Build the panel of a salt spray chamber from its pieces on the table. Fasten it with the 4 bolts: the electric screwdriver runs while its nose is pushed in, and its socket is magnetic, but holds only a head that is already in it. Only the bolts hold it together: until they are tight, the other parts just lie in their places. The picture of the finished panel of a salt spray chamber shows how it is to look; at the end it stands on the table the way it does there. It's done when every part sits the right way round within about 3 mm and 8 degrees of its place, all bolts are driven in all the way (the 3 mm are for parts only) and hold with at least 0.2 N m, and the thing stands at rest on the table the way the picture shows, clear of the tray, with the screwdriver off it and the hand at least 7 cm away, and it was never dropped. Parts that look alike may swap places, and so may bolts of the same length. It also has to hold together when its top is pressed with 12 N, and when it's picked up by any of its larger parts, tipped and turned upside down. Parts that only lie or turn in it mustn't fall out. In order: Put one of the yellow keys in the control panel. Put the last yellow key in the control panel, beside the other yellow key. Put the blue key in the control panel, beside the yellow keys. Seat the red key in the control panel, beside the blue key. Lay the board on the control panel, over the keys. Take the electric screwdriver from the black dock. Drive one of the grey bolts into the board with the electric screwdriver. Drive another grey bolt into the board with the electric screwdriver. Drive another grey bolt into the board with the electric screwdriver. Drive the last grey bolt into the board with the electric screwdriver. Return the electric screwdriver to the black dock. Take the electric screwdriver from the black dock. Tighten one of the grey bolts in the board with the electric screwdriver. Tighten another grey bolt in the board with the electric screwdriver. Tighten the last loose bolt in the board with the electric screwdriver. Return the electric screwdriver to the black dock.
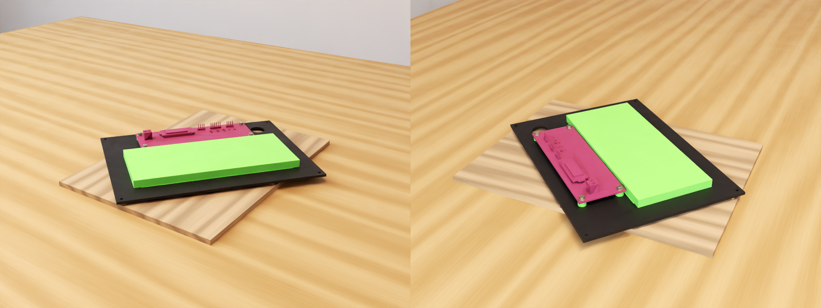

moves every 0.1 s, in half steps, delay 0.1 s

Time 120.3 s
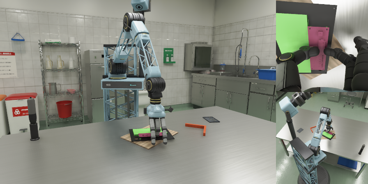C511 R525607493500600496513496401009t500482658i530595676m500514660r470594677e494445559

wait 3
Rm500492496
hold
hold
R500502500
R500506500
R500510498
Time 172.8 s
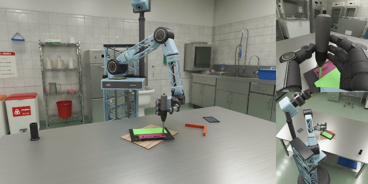C511 R538573505452500412412498548030t500472675i530526677m500525677r470525677e547463588

hold
R500504500
hold
hold
R500502500
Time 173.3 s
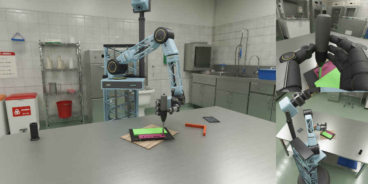C511 R538574505452500412412498548030t500472675i530526677m500525677r470525677e548463588

R498496500
R498494500
hold
hold
hold
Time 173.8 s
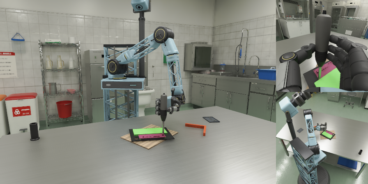C511 R538573505452500412412498548030t500472675i530526677m500525677r470525677e547462588

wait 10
R505498495505500505500
R514498484512500510500
R520500474519500515500
R524502470524500521500
R525504470526500522500
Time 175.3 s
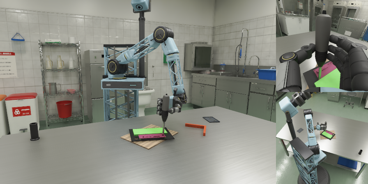C511 R540573502451503413413489548030t500472675i530526677m500525677r470525677e546461588

R525506470526500522500
R524506472524500521500
R522506474521500517500
R515498481514498512500
R510484488507498505500
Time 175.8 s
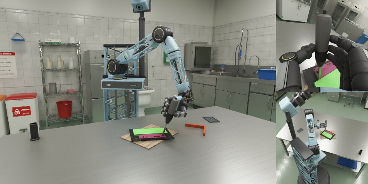C511 R547575494449513415418462543030t500471675i530526677m500525677r470525677e545462585

R507474493
R507472495
R503482495
hold
R500496500
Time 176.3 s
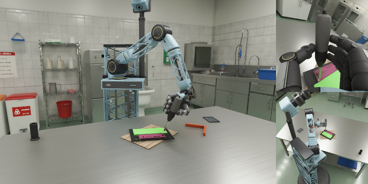C511 R549571492449514415419459541030t500471676i530526677m500525677r470525677e543458586

hold
hold
Ri500486496
hold
Rt500529489
hold
hold
hold
hold
hold
hold
hold
hold
hold
hold
hold
hold
hold
hold
hold
hold
hold
hold
hold
hold
hold
Rr500484495
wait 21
Rt500529488
hold
hold
hold
hold
hold
hold
R503490504497504496500
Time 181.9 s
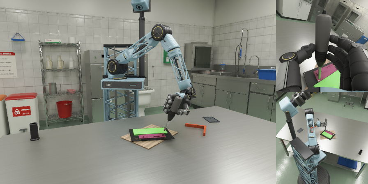C511 R549570492449514415419459541031t500471676i530526677m500525677r470525677e543458586

R508480509496510488500
R519476515492520477500e493490497
R528478520486528466500
R534486525483534458500
R537488528481536456500
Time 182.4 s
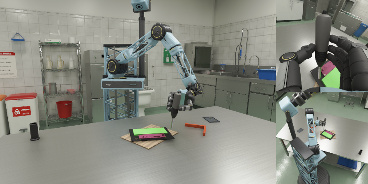C511 R554567495440519423421479557031t500471676i530526677m500525677r470525677e542457586

R539490530481538456500
R539494530481540458500
R542500532481540460500
R542508532480540461500
R542512534480540463500
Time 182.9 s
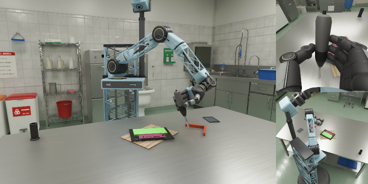C511 R563566503427533440441514580031t500471676i530526677m500525677r470525677e544460586

R542514536480542463500
R544518535480544465500
R548522533480544465500
R550526534480546467500
R553526538481546469500
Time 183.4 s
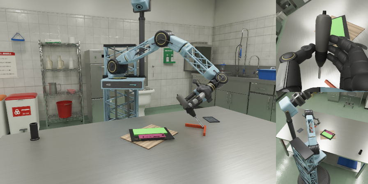C511 R574571513422550463485543589031t500471676i530526677m500525677r470525677e548468584

R554526536481548471500
R556526534483550470500
R556526534483550470500
R558524535483550472500
R563522537486552476500
